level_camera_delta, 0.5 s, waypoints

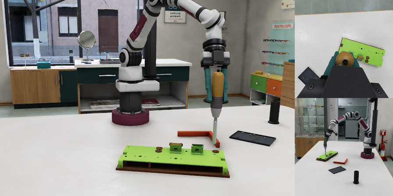R 210 181 887, 2 93 -38, -100 0 -6, 35. Camera 385, 0 20 98, 100 -1 0

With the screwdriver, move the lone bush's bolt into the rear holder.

R460499484500500500466
